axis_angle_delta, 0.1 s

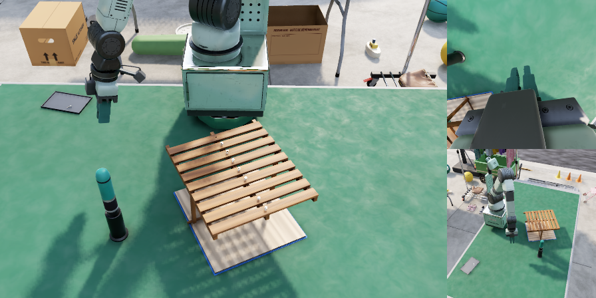R 273 -324 192, 9 -20 -98, -91 -41 0, 11. Camera 1165 22 910, -73 -2 -68, -2 100 0

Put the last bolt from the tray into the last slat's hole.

position: -3.2 -4.0 -1.3; rotation: -0.92 -0.36 0.17 5.9
